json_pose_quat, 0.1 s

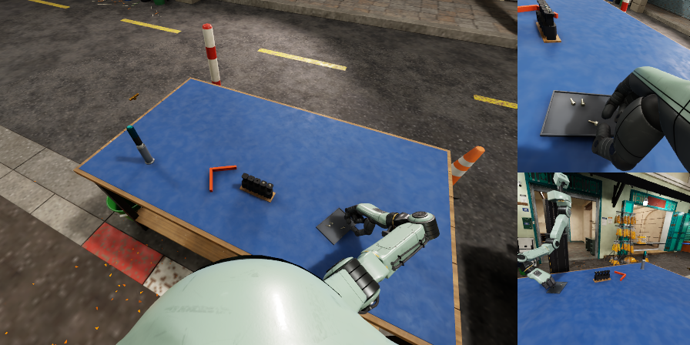R 439 -410 31, -7 37 -93, 98 19 0, 1, tips 22 42 128, 24 71 131, 8 53 89, -13 48 80. Base. Camera 104 -8 874, 61 -6 -79, -10 -100 0
{"arm": {"position": [0.439, -0.410, 0.031], "rotation": [0.146, -0.623, -0.759, -0.122], "gripper": 0.001, "thumb": [0.022, 0.042, 0.128], "index": [0.024, 0.071, 0.131], "middle": [0.008, 0.053, 0.089], "ring": [-0.013, 0.048, 0.080]}, "base": [0.000, 0.000, 0.000]}

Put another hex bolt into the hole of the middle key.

{"arm": {"position": [0.438, -0.412, 0.020], "index": [0.024, 0.071, 0.130], "middle": [0.008, 0.052, 0.089], "ring": [-0.013, 0.048, 0.079]}}
